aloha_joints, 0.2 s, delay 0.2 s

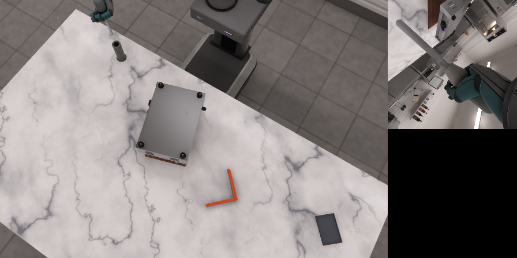R joints 53 34 4 92 98 74 147, 547 -291 1082, 96 -26 -6, 26 96 5, 0, tips 12 38 100, 19 38 102, 3 26 95. Torso joints 537. Base. Camera 992 445 2072, -27 -17 -95, -54 84 0
[0.933, 0.591, 0.063, 1.612, 1.709, 1.293, 2.564, 0.00, 0.012, 0.038, 0.100, 0.019, 0.038, 0.102, 0.003, 0.026, 0.095, 0.537, 0.000, 0.000, 0.000]

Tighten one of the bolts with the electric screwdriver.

[0.932, 0.588, 0.061, 1.613, 1.706, 1.291, 2.570, 0.00, 0.015, 0.050, 0.095, 0.014, 0.023, 0.093, 0.002, 0.020, 0.090, 0.538, 0.058, 0.041, 0.002]
